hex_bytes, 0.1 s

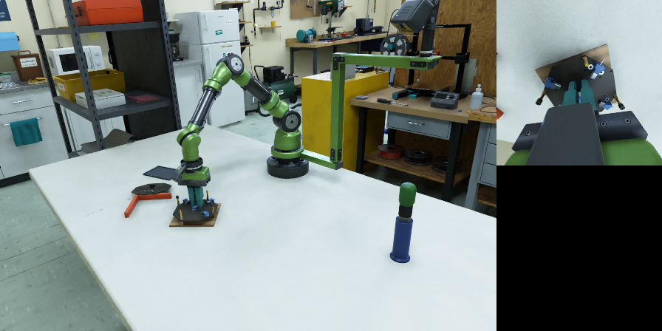R -203 553 1038, 0 100 0, 97 0 -23, 11. Camera 590, -2 38 92, 100 6 0

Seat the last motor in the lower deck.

800800800800800800FF7
